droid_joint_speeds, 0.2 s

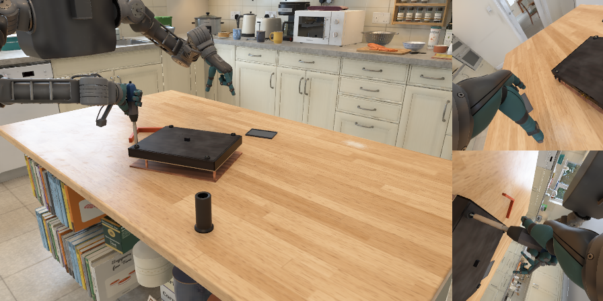R joints 49 41 -62 92 -47 67 17, 481 -17 210, 31 89 -33, -95 32 -3, 0, tips 65 96 78, 21 32 75, 5 29 62, -11 30 63. L joints 3 52 -6 129 32 -84 43, 471 329 189, 0 0 -100, -98 -18 0, 72, tips 15 13 123, 15 -106 124, 6 -44 75, -10 -40 66. Torso joints 362. Base. Camera 1432 -708 521, -62 69 -38, 75 67 -1

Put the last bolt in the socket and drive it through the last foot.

[0.00, 0.00, 0.00, 0.00, 0.00, 0.00, 0.00, 1.00, 0.000, 0.000, 0.000, 0.000, 0.000, 0.000, 0.000, 0.000, 0.000, 0.000, 0.000, 0.000, 0.00, 0.00, 0.00, 0.00, 0.00, 0.00, 0.00, 0.25, 0.000, 0.000, 0.000, 0.000, 0.000, 0.000, 0.000, 0.000, 0.000, 0.000, 0.000, 0.000, 0.000, 0.000, 0.000, 0.00]
